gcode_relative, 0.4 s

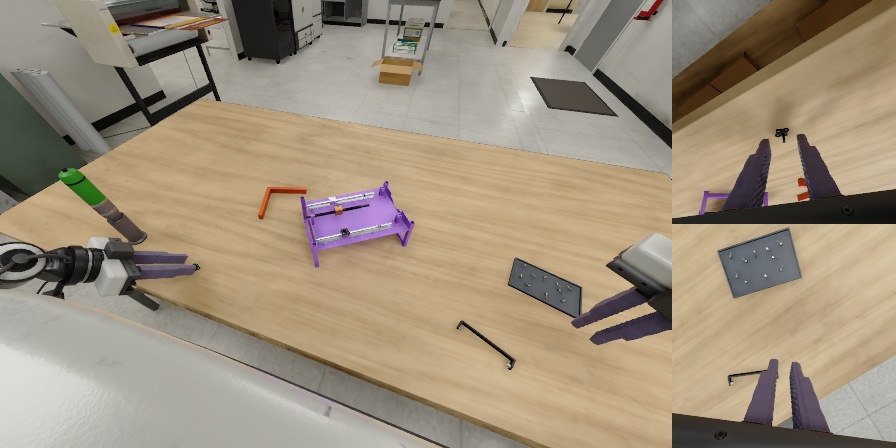R 381 -329 148, 0 0 -100, -67 -74 0, 17. L 308 476 33, 58 -27 -77, 42 91 0, 36. Base. Head 18 50. Camera 143 24 540, 61 20 -76, 32 -95 0

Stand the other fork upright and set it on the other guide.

T2 G91 G1 X-0.9 Y0.4 Z24.3 A5.8 B10.4 C-1.4 S16.7
